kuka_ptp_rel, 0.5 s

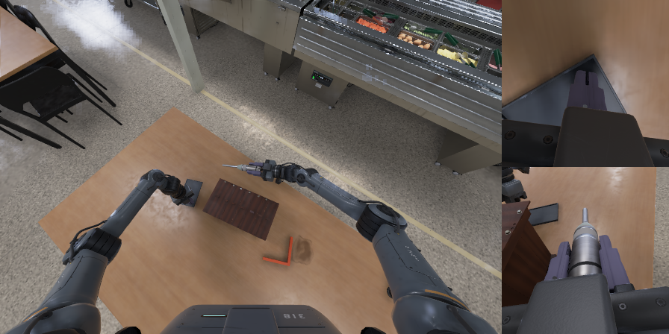R joints 39 27 -77 62 -15 30 35, 527 0 152, 25 91 -32, 96 -26 0, 34. L joints 24 37 -43 62 -69 -32 -55, 385 330 18, -14 -11 -98, -59 81 0, 2. Torso joints 589. Base. Head 0 68. Camera 217 0 937, 37 0 -93, 0 -100 0

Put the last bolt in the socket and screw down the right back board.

R: PTP_REL {A1 -0.02, A2 0.06, A3 0.00, A4 0.07, A5 0.00, A6 -0.01, A7 0.00}
R: GRIP(0.0)
L: PTP_REL {A1 -1.60, A2 2.95, A3 3.18, A4 9.13, A5 -3.30, A6 -1.75, A7 10.07}
L: GRIP(0.0)
